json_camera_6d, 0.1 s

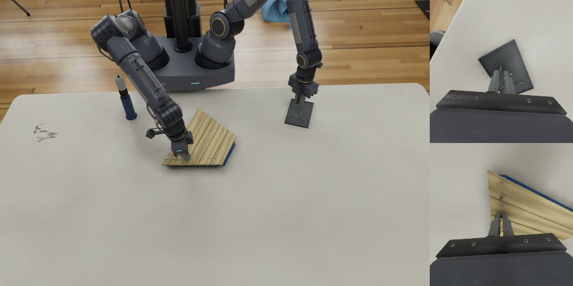R -102 47 1209, 19 61 77, -9 -77 63, 6. L 346 -167 1374, 4 63 78, 63 59 -51, 9. Base. Camera 1011, -4 -63 -77
{"right": {"position": [-0.102, 0.047, 1.209], "rotation": [-0.978, 0.192, 0.086, -0.095, -0.767, 0.635], "gripper": 0.006}, "left": {"position": [0.346, -0.167, 1.374], "rotation": [0.779, -0.505, 0.371, 0.625, 0.592, -0.509], "gripper": 0.009}, "base": [0.000, 0.000, 0.000]}

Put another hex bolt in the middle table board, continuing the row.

{"right": {"position": [-0.102, 0.047, 1.209], "rotation": [-0.978, 0.192, 0.086, -0.095, -0.767, 0.634], "gripper": 0.000}, "left": {"position": [0.345, -0.164, 1.377], "rotation": [0.779, -0.505, 0.371, 0.625, 0.592, -0.509], "gripper": 0.010}, "base": [0.000, 0.000, 0.000]}
